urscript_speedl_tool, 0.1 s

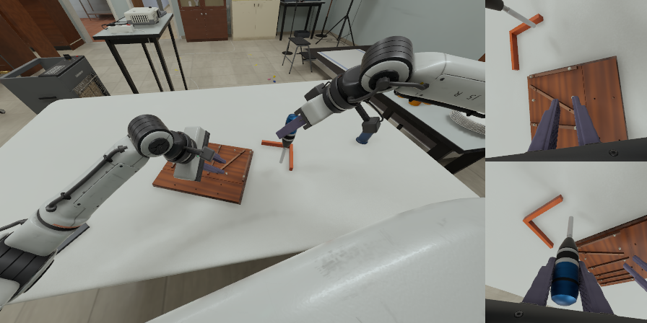R 132 315 386, -35 84 42, -77 -1 -64, 37. L -72 415 327, 36 84 39, -15 47 -87, 23. Base. Head -20 50. Camera 496, 0 77 64, 100 0 0

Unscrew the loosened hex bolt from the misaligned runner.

speedl(in_tool([0.000, -0.005, -0.002, 0.00, 0.00, 0.00]), a=5) # right
rq_move(200) # right
speedl(in_tool([0.008, -0.007, 0.009, -0.34, -0.13, 0.58]), a=5) # left
rq_move(204) # left
set_base([0.000, 0.000, 0.00])
set_head([0.00, 0.00])
